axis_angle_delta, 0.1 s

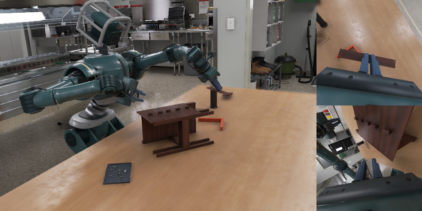R 380 -195 226, 12 88 -46, -18 -43 -88, 17. L 627 83 222, 35 51 -79, 83 -56 1, 7. Base. Camera 1144 -1304 595, -50 81 -29, 86 51 -5

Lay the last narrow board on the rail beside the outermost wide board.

right position: 0.0 0.0 0.0
left position: 0.0 0.0 0.0; rotation: -0.99 0.11 0.03 0.1; gripper: 0.0
base: 0.1 -2.2 0.1
